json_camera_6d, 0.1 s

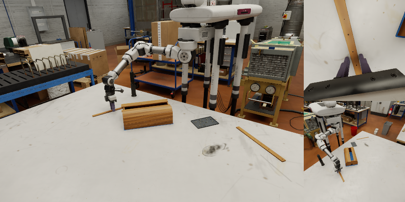R -292 60 1431, 5 90 43, 48 35 -80, 30. Base. Camera 661, -5 -90 -42
{"arm": {"position": [-0.292, 0.060, 1.431], "rotation": [0.873, -0.249, 0.419, 0.485, 0.349, -0.802], "gripper": 0.030}, "base": [0.000, 0.000, 0.000]}

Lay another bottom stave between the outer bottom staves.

{"arm": {"position": [-0.292, 0.060, 1.431], "rotation": [0.873, -0.248, 0.419, 0.484, 0.349, -0.802], "gripper": 0.026}, "base": [0.000, 0.000, 0.000]}
